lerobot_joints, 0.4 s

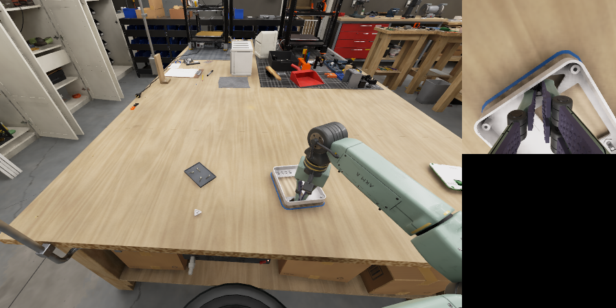R joints 85 91 -84 112 -88 94 -127, 631 -219 34, 1 1 -100, 44 90 1, 8. Torso joints 581. Base. Camera 240 4 558, 75 3 -66, 5 -100 0
{"j1.pos": 84.7, "j2.pos": 90.6, "j3.pos": -84.5, "j4.pos": 112.2, "j5.pos": -87.6, "j6.pos": 94.4, "j7.pos": -126.5, "grip.pos": 7, "t1.pos": 580.9, "forward.pos": 0.0, "left.pos": 0.0, "turn_left.pos": 0.0}

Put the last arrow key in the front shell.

{"j1.pos": 82.8, "j2.pos": 95.0, "j3.pos": -79.3, "j4.pos": 114.9, "j5.pos": -81.2, "j6.pos": 97.2, "j7.pos": -116.3, "grip.pos": 39, "t1.pos": 571.1, "forward.pos": 0.0, "left.pos": -0.1, "turn_left.pos": 0.0}
